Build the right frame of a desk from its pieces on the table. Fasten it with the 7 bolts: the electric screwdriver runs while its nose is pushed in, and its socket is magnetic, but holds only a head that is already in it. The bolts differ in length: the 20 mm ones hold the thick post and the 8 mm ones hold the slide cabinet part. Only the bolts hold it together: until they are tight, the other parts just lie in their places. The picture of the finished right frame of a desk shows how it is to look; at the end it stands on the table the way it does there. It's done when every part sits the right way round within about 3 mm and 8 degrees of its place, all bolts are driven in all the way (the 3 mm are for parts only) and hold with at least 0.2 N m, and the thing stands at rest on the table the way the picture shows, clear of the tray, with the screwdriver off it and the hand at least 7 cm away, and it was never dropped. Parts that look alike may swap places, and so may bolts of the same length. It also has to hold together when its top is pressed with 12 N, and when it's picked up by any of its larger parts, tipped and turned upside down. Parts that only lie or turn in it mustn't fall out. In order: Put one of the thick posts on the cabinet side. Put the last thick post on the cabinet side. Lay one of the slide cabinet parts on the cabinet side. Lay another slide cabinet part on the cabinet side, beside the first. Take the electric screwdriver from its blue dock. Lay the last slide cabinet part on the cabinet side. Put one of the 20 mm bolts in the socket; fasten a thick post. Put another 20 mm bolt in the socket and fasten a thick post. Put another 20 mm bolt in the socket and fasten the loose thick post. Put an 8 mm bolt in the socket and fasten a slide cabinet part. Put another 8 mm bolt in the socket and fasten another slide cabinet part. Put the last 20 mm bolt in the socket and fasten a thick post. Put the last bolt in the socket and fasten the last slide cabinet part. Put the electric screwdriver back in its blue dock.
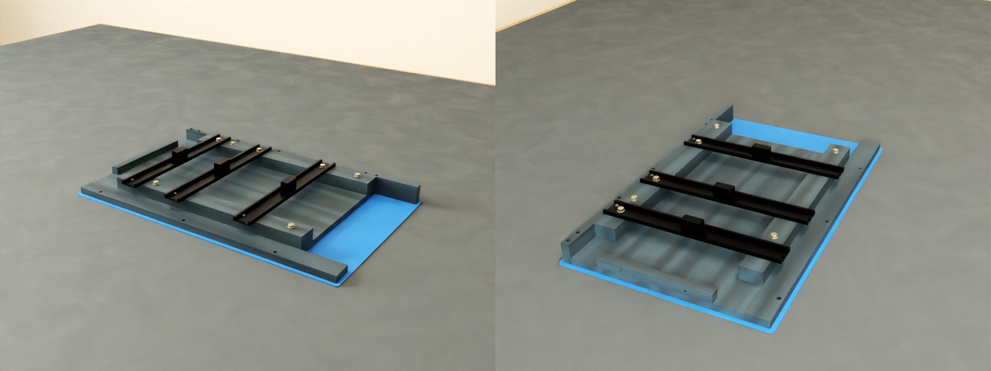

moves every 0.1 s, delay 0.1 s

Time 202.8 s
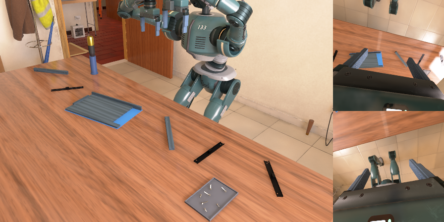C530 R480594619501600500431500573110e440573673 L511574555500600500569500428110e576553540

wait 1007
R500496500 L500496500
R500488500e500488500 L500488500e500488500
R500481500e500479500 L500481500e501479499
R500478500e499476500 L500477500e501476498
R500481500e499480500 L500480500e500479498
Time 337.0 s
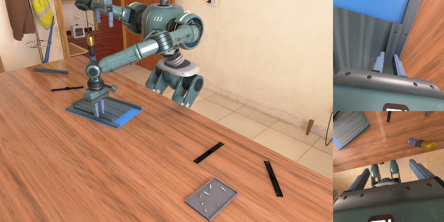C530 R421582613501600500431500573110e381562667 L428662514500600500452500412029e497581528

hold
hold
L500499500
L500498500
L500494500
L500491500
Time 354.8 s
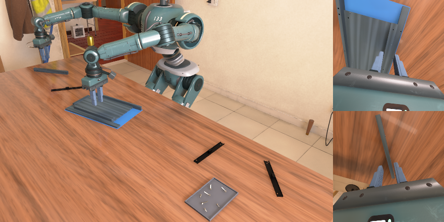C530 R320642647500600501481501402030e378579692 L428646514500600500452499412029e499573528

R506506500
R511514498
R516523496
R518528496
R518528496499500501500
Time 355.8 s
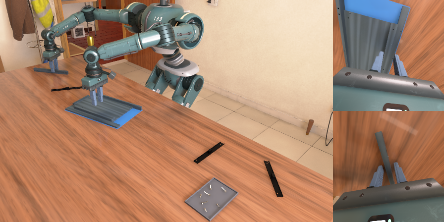C530 R331661644499600500481500402025e379585698 L428646514500600500452499412029e499573528

hold
R500501500
hold
hold
hold
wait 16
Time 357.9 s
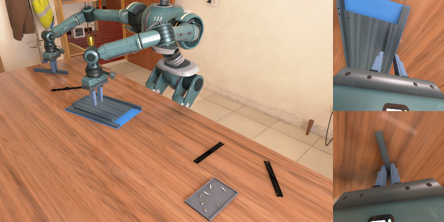C530 R331662644499600500481500402012e379585698 L428646514500600500452499412029e499573528

hold
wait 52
R500500500 L500500500500500500513
R500498500 L500499502501502501500
R501493500 L499497505502506502500
R502483500 L497492510503512504500
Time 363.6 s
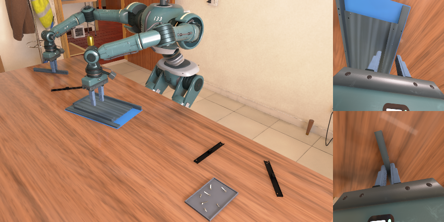C530 R331661644499600500481500402012e379584698 L428646515498600501448500414042e500573527

R504474499499499499500 L495488515504517506500
R510469493498497498500 L493484520505523508500
R516470486497494497500 L491480524505527510500
R526475480495491495500e502490504 L490477526505529512500
R536482475492488493500 L490476527505530514500
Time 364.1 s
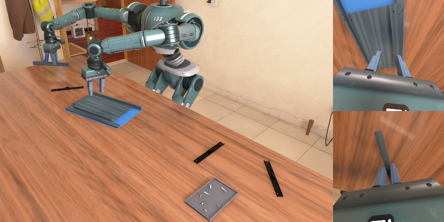C530 R338646639504600495489495401012e380580701 L424636527485598513417495445042e506572525

R541486471490486493500 L491476528504530515500
R542489469490486493500 L492476528503530515500
R542489468489486494500 L491476528501529517500
R542487468489486494500 L491478527500528518500
R542487469488486494500 L490479527500528519500
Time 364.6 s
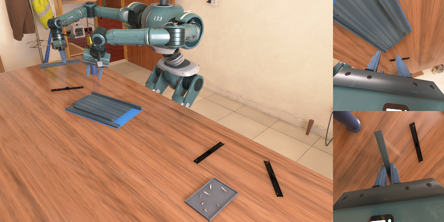C530 R361639621519596479514476404012e380580702 L419623542468590531405467497042e511573523

R542488469488487495500e499499495 L489479526499527519500
R543487469487487496500 L490477527498526520500e503505498
R543485469487487496500 L491477527497525521500
R542486467487487496500 L491481525497522520500
R543488464486487497500 L489489522497518518500
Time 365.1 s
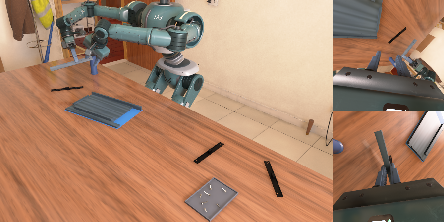C530 R384632604533587464535453419012e379579697 L413611556455577546433437540042e512577522

R542487466485488497500 L488495519498513514500
R542487470485489497500 L489501517498509509500
R539488473486490498500 L490506513499505505500
R535489475488491499500 L492509509
R526492481491494499500 L495508505
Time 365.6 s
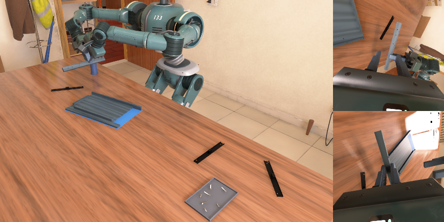C530 R406625587545575451547433442012e377581689 L407612565451570551451429550042e508581523

R517495487494496499500 L496506504500500500500
R507497494497498500500
hold
R500500500499500500500
hold
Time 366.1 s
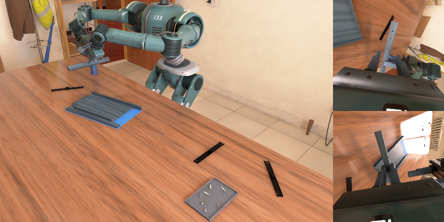C530 R410624583547571448549430448012e377582686 L406614566451570551451429550042e507582524

hold
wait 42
L499501501
L498504503
L496509506
L492513509500501501500
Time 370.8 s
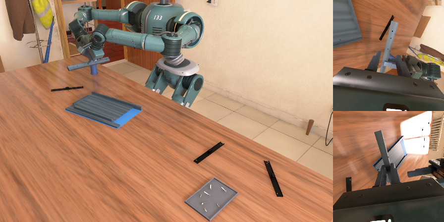C530 R410624583547571448549430448012e377582686 L405615567451570551451429550042e506583524

L490515511
L490515511
L492513509
L495509506
L497506504
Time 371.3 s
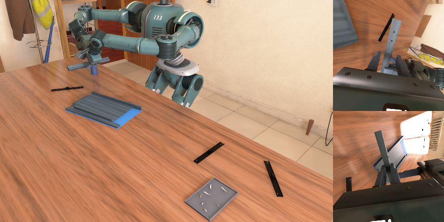C530 R410624583547571448549430448012e377582686 L401622572451570552452429551042e501586526

L498502502
hold
hold
L500499500499500500460
L500500501500500500460
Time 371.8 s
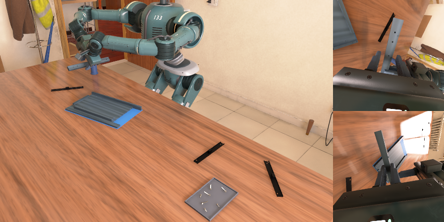C530 R410624583547571448549430448012e377582686 L400623573451570551452429551042e500586526

L500501501500500500460
L500500500500500500467
hold
hold
hold
hold
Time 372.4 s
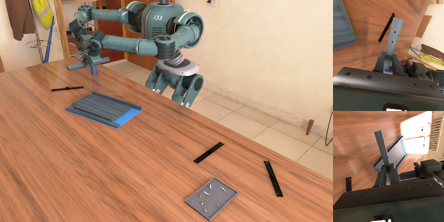C530 R410624583547571448549430448012e377582686 L400623573451570551452429551020e500586526

hold
L500500500
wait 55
R500500500500500500518
hold
hold
hold
hold
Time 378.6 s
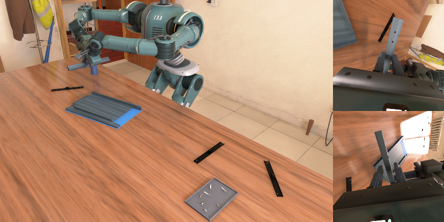C530 R410624583547571448549430448030e377582686 L400623573451570551452429551020e500586526

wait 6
R499499501
R498497503
R496493505 L501501499498501500500
R495489508 L504503497495504501500
R491487511501500500500 L509507493490509501500
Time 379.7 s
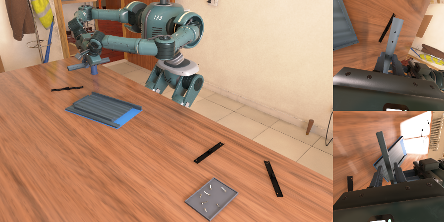C530 R409621585547571448549430449030e377582689 L401624572452572550454430555020e501586526

R488488514502500501500 L514512487484514500500
R485493515504500504500 L520515483478520499500
R483500516507500507500 L525518481474525499500
R480508518511500510500 L528519480474528497500
R477516520514500513500 L529519480476530495500
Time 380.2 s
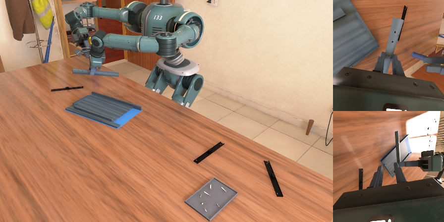C530 R400619594540581456555441441030e378578693 L412632563470590533484461591020e502582526

R476522521516500515500 L529519480477531494500
R476524521517500516500 L529520480478532493500
R476524521517500517500e500489489 L526520482481530491500e497492502
R477523521517500517500 L523521484485527491500
R480519519515500514500 L516521488489520493500
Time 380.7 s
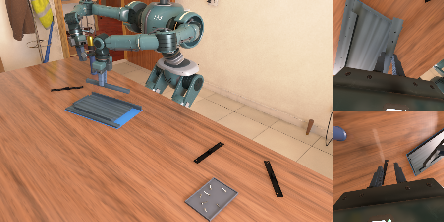C530 R387631606513598485567480428030e378573689 L427643553494600507537496593020e501578526

R484515517512500511500 L510523492493513495500
R488511513509500508500 L506522496496507497500
R493507507506500506500 L502519499
R497503503 L501514500
R499501501 L500508500
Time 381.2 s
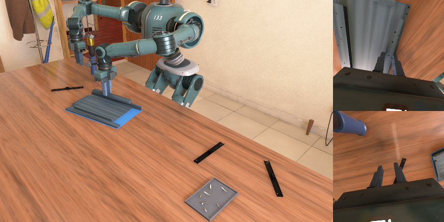C530 R382637612499600500568501427030e378573686 L430654550499600500548500588020e500582526

L500503500500500500500
hold
hold
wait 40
L500501500
L500503501
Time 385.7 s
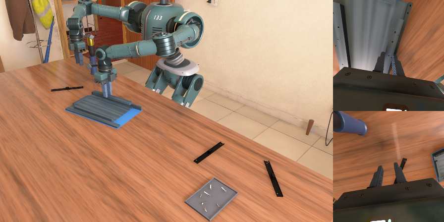C530 R381637612499600500568500427030e378573686 L430655550499600500548500588020e500583526

L501505501
L501506501500500499500
L501506502
L501505503
L501504502
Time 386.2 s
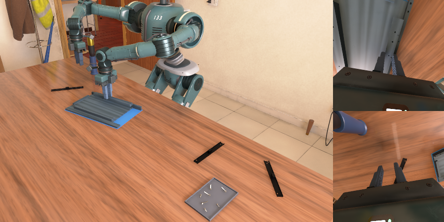C530 R381637612499600500568500427030e378573686 L430658551500600500548500588020e499584527

L501503501
L501502501501500500500
L501501501
L501501501
hold
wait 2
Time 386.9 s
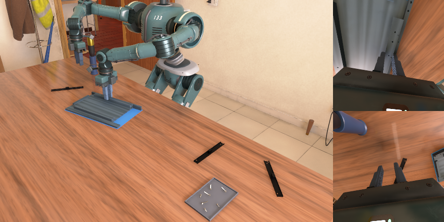C530 R381637612499600500568500427030e378573686 L430659551500600500548500588020e499585527

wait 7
L501500501500500499514
L501500501500500499509
hold
hold
hold
hold
L500499500
L500495499
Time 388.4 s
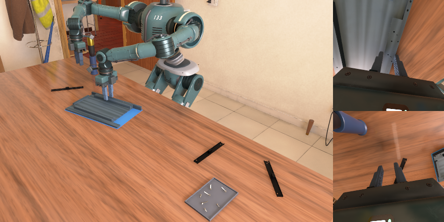C530 R381637612499600500568500427030e378573686 L431659552501600500548500588029e499585527

L500490499
L500487500
L499488500
L499491500
L500494500
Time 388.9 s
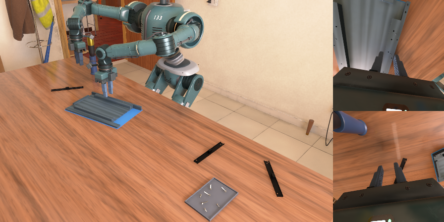C530 R381637612499600500568500427030e378573686 L431654551501600500548500588029e500582527

hold
hold
hold
hold
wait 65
L500495499
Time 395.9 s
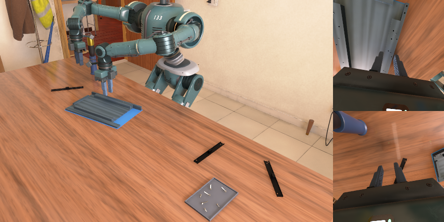C530 R381637612499600500568500427030e378573686 L431653551501600500548500588029e500581526

L501490499500499500507
L506486495500493500500
L512484489500486500500
L522487482500477500500e526489491
L530493477500468500500
